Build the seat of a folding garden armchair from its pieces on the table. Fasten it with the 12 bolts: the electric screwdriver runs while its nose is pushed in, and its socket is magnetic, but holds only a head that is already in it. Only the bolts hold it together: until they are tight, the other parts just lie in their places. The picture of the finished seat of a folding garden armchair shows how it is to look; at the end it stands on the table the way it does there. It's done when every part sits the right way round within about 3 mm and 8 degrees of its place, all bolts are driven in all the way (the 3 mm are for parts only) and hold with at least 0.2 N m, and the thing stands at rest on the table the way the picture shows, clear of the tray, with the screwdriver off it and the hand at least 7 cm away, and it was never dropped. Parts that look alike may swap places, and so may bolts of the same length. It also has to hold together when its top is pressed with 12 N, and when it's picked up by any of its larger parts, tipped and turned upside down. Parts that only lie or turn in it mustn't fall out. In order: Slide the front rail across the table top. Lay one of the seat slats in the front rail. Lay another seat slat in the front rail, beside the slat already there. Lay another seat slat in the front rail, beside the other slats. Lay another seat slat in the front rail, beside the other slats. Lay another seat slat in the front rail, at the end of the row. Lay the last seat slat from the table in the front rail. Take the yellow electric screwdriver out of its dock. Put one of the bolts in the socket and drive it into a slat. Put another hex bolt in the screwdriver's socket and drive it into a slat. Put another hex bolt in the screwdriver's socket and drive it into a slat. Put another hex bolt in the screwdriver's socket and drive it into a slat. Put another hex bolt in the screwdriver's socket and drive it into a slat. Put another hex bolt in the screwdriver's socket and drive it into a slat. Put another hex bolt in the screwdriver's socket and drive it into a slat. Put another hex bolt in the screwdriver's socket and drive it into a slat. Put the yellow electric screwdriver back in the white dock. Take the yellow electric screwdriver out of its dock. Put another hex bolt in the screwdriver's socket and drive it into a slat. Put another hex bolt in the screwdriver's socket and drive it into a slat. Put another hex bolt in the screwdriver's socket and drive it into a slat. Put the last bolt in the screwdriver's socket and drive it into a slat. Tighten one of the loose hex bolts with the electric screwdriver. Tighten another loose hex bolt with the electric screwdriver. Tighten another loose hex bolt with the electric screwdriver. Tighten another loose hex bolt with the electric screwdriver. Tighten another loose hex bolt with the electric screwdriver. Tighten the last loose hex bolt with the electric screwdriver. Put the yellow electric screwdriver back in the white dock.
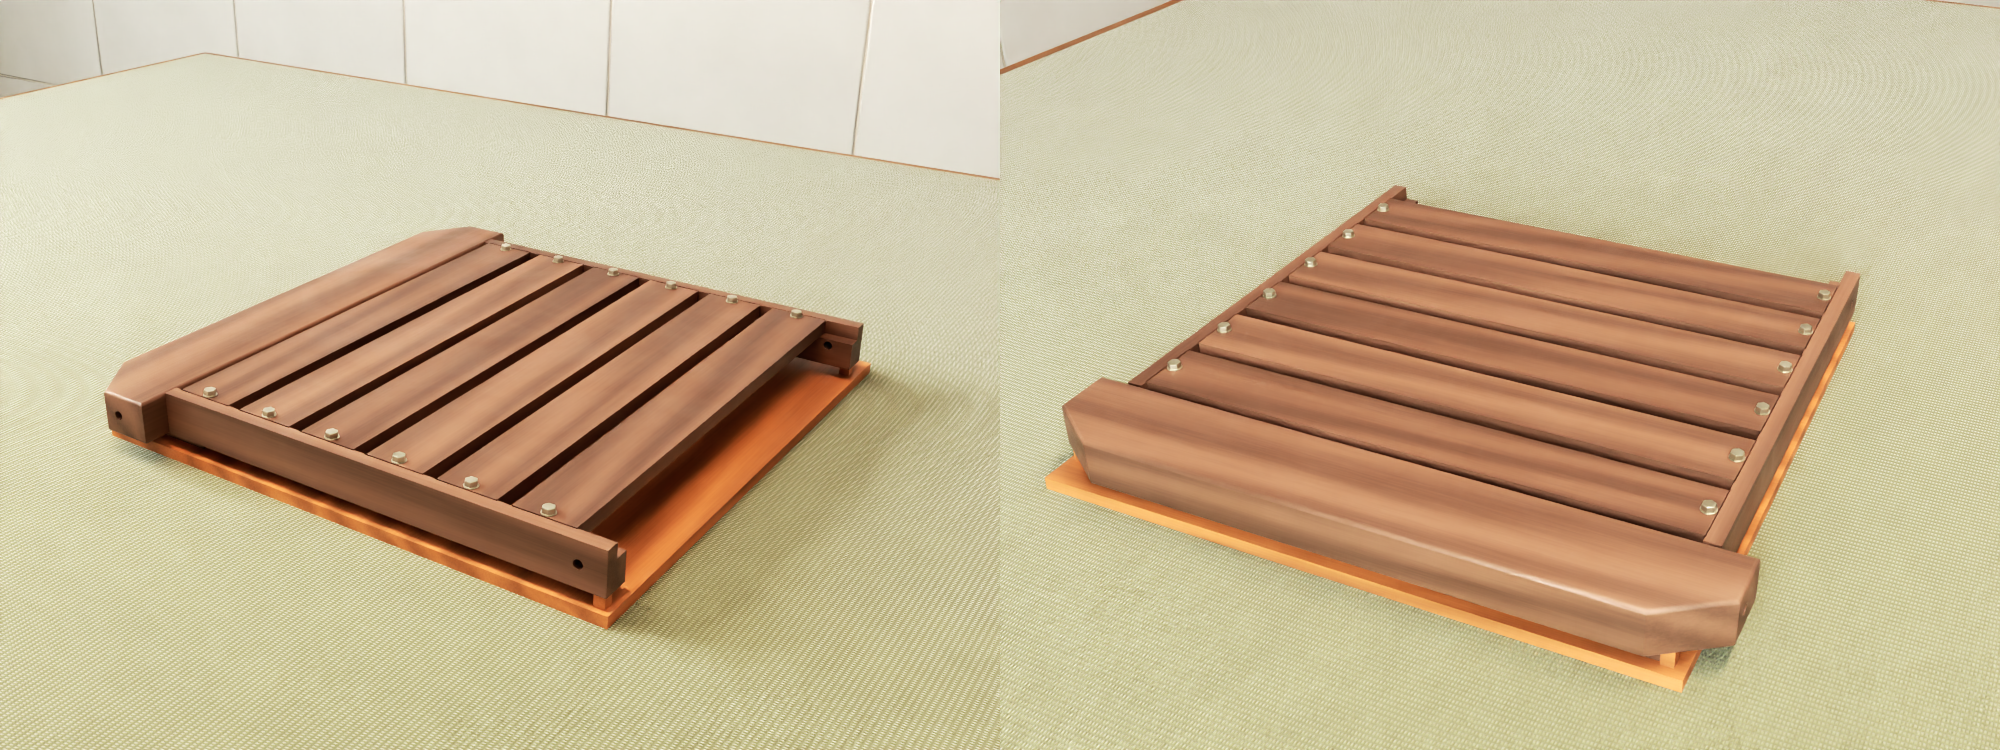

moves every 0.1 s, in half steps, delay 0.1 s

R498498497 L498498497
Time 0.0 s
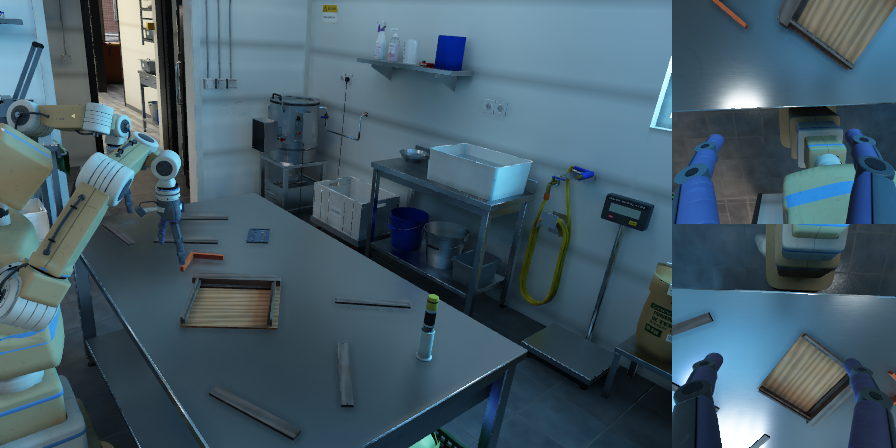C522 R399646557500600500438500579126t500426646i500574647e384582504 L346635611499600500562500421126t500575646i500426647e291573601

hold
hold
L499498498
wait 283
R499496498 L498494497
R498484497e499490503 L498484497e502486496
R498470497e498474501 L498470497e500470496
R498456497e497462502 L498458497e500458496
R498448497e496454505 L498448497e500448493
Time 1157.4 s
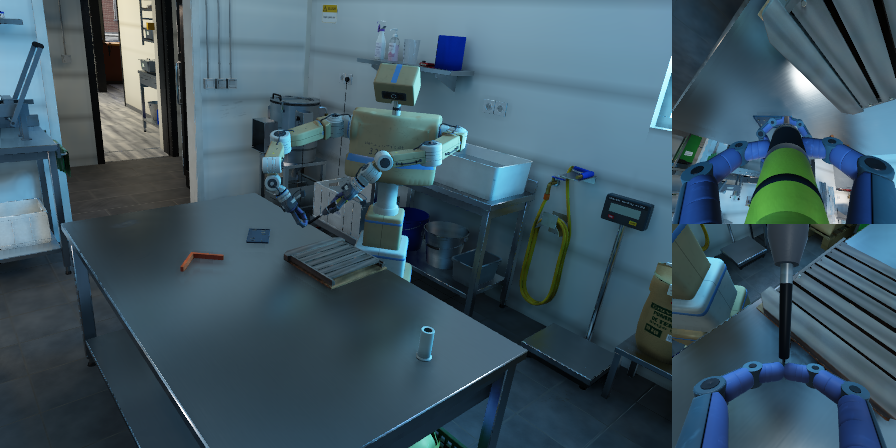C522 R483699744564576492488500401000t500493630i500506630e448622800 L507677743434574510497512401023t500522630i500482629e607612749

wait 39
R505496504t500502499i500497498
Rt500501500i500499500
Rt500499500i500501500
Rt500496500i500504500
Rt500494500i500506500
Rt500494500i500507500
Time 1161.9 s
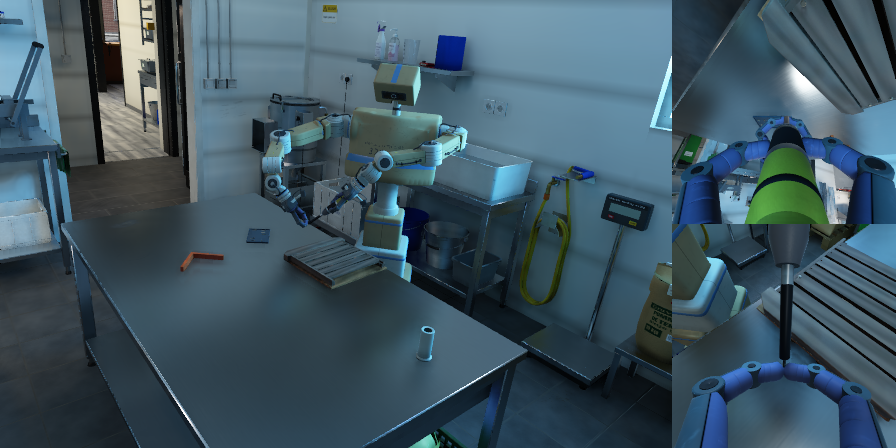C522 R484699744564576492488500401000t500492630i500507630e448622800 L507677743434574510497512401023t500522630i500482629e607612749

hold
Rt500498500
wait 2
Rt500499500i500501500
hold
R499494503498498501500t500499500 L508492502
R484482508493490504500 L523480499
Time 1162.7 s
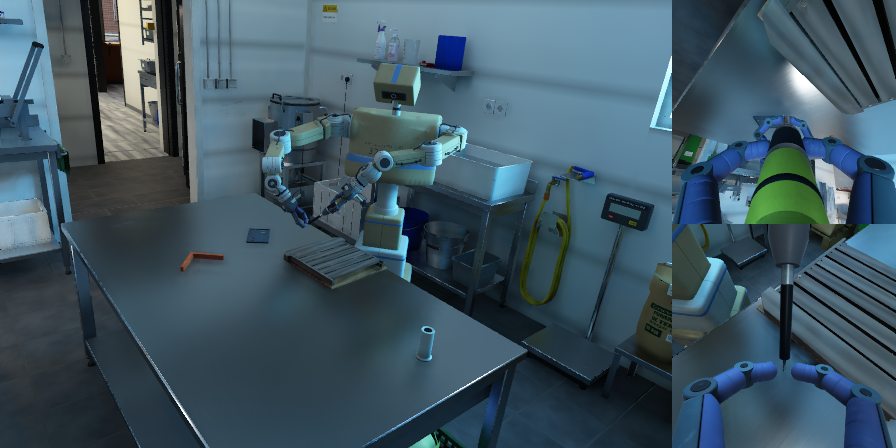C522 R483699744564576492488500401013t500485630i500515631e448622800 L507677743434574510497512401023t500522630i500482629e607612749

R467472512484478508500 L544470495499500498500
R462476515469460515500 L564470488498500489500
R464488518458442520500t500501500i500499500 L575476481497500481500
R462498519456432523500 L588484470497500473500
R464500518457430522500 L597490462497502469500
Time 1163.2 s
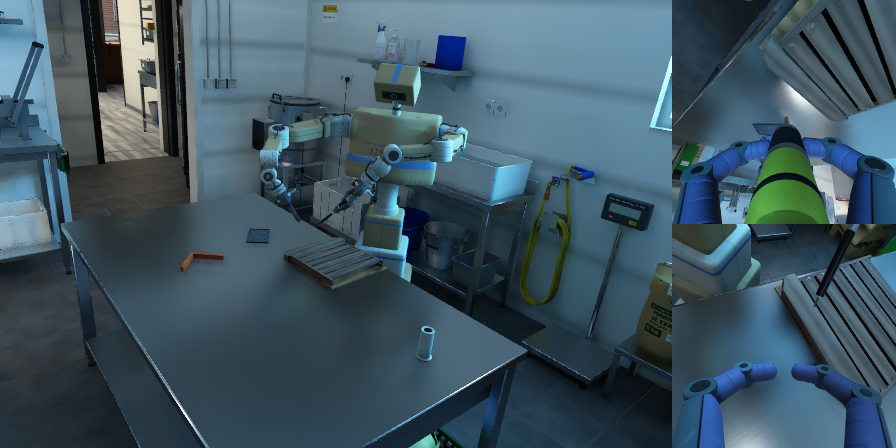C522 R474695747557582493523477406013t500485630i500515631e446616802 L521672739441580509499510400023t500522630i500482629e615606744

R469500518459428521500 L601490457495502465500
R467500519460426523500i500499500 L604490458495500465500
R467498519465426523500 L602490463495500465500
R465498520465424523500 L607492463496500464500
R465500520468426520500t500501500 L604492462496500464500
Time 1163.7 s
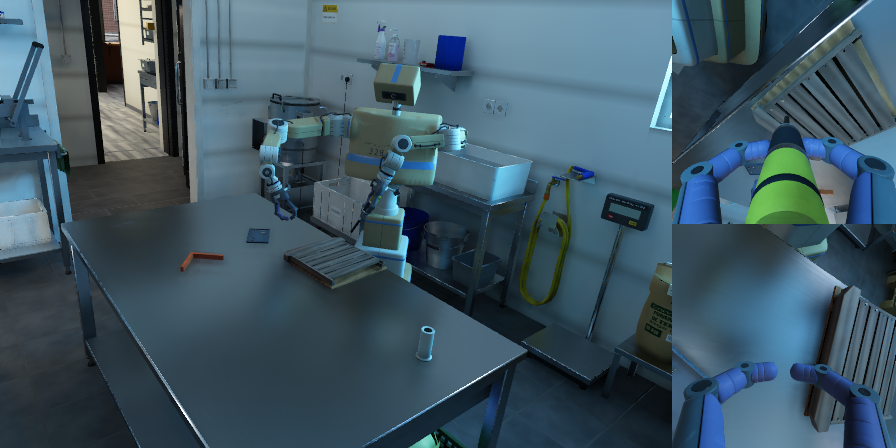C522 R465696751544590496575460447011t500486630i500514631e444611805 L545671729464593505500506400023t500522630i500482630e621595743

R467500519471424521500t500501500i500499500 L603494461495500465500e491466513
R467500519473422522500t500502499i500496498e501478497 L598490461495500465500
R467500519475420521500t500502499 L592488463495500470500
R466498517477418519500t500501500i500500501 L572486471495500477500
R465502520481418522500i500500501 L553498483498500482500
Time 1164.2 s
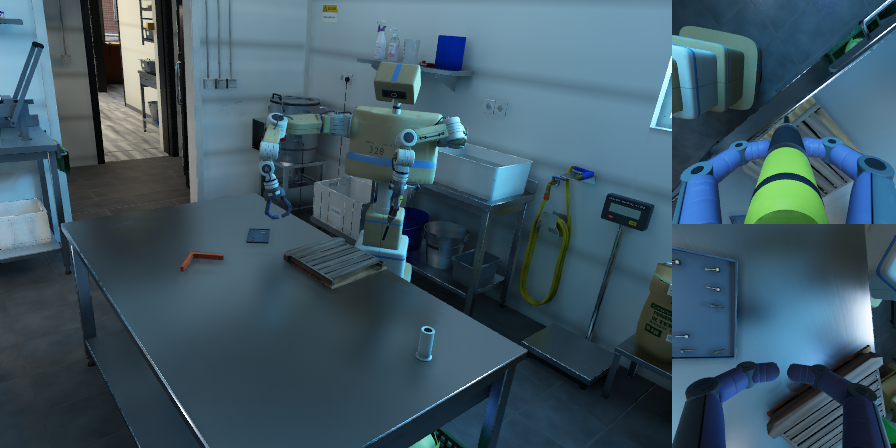C522 R454697756529596497593473525006t500488629i500510629e442605807 L572670717493600501501501400023t500522630i500482630e622586744

R464498518482418521500i500502501 L528494492e483494513
R467500519486418519500i500499500
R466500521488418519500i500501500 L505496504499500498500
R467496519490416521500
R468502520493416519500e499502503
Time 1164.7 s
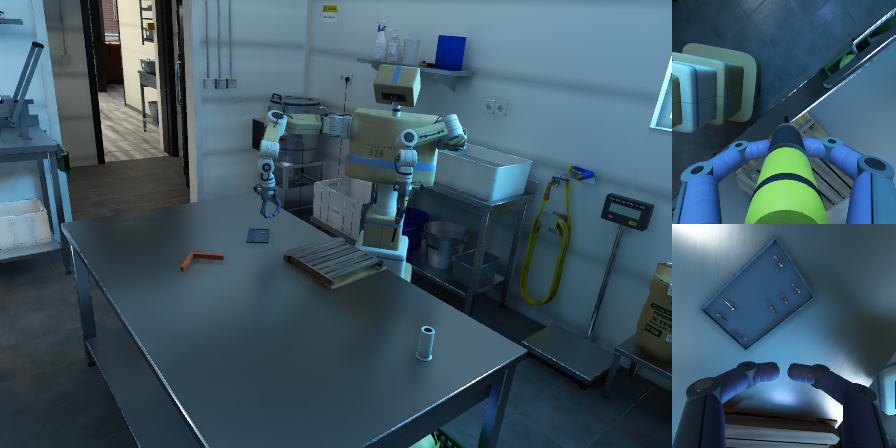C522 R444698761512599499553494585007t500488630i500511630e441603810 L577670715500600500501500400023t500522630i500482630e621584746

R469502518496420517500i500499500 L502496503
R472502515498432515500t500502499i500496498
R479498508499450513500t500503499i500495498
R490498506500472507500t500501500i500500501
Rt500499501
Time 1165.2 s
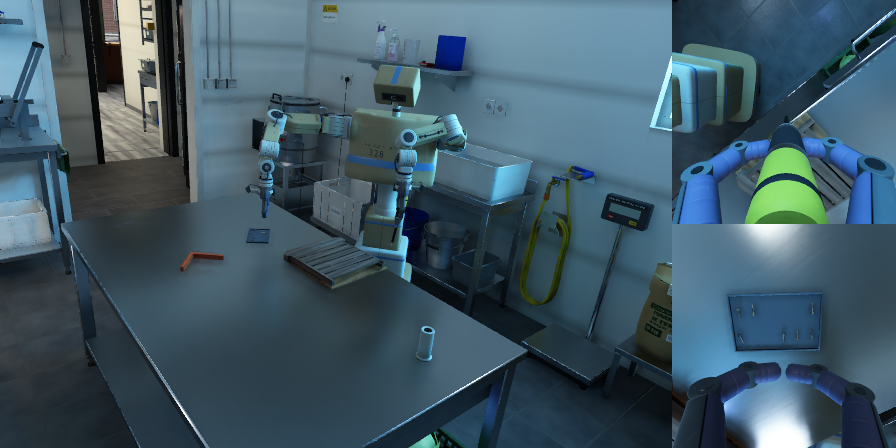C522 R436699764500600500497500600002t500490629i500509629e441603812 L576670715500600500501500400023t500522630i500482630e620584746

R504496502
hold
hold
hold
hold
hold
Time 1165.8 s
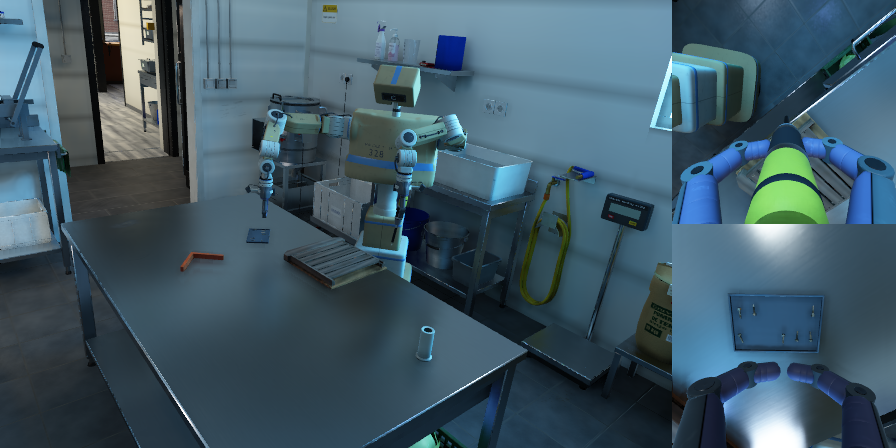C522 R436699764499600500495500600006t500488630i500511631e441602812 L576670715500600500501500400023t500522630i500482630e620585746

hold
hold
hold
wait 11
B500500497
B500500485
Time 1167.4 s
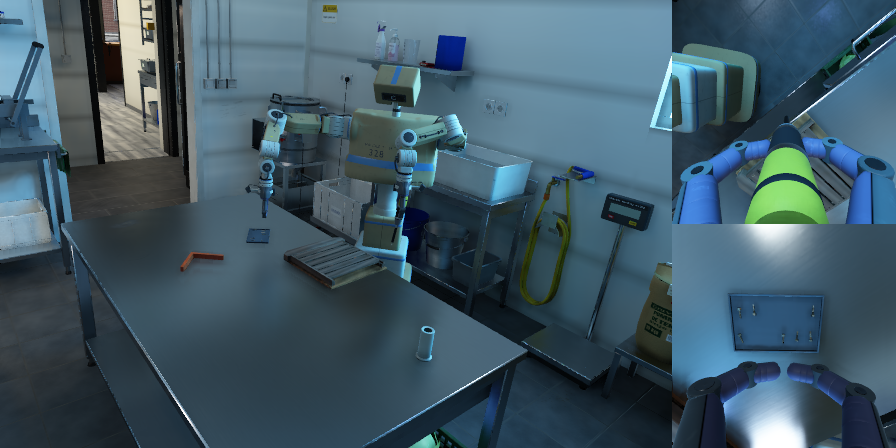C522 R436699764499600500495500600006t500488630i500511631e441602812 L576670715500600500501500400023t500522630i500482630e620585746

B500501469
L502496503 B500501453
B499501441
B499502435
B499502431
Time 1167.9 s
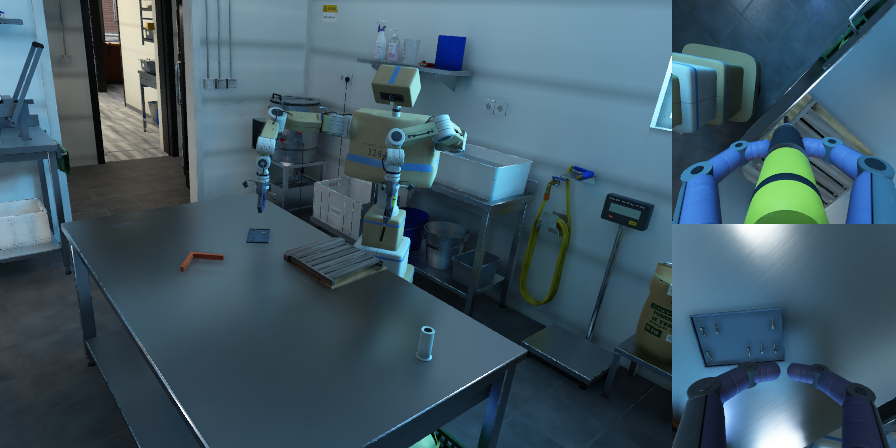C522 R429699783499600500508500600006t500488630i500511631e440603829 L562670716500600500489500401023t500522630i500482630e610585741

B500501436
B500501445
B500501459
B499501476
hold
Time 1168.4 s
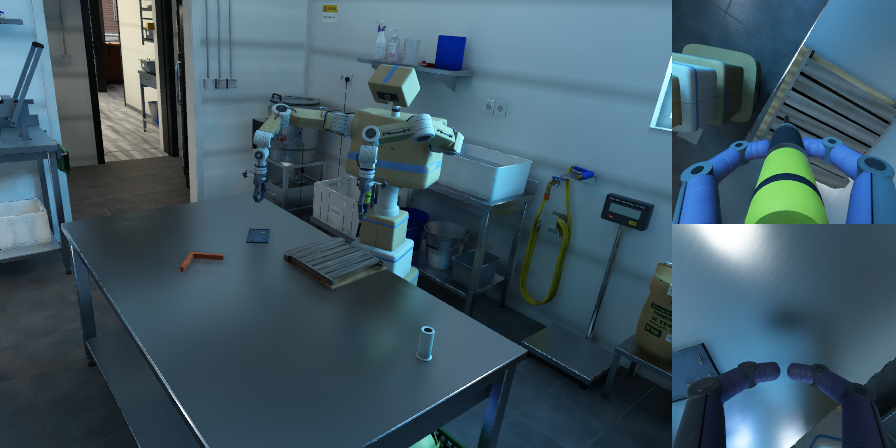C522 R423700815499600500528500596006t500488630i500511631e443603858 L539670722500600500468500405023t500522630i500482629e591585737

hold
hold
hold
hold
hold
